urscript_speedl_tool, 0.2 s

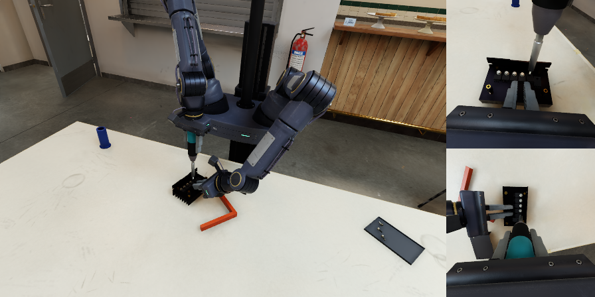R -75 487 694, -1 100 -2, -87 1 50, 33. L -54 625 653, -66 57 49, 60 0 80, 11. Base. Camera 1420, 3 57 82, 100 -6 0

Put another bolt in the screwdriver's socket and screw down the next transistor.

speedl(in_tool([0.000, 0.000, 0.011, 0.00, 0.00, 0.00]), a=5) # right
rq_move(255) # right
speedl(in_tool([0.000, 0.000, 0.000, 0.00, 0.00, 0.00]), a=5) # left
rq_move(230) # left
set_base([0.000, 0.000, 0.00])
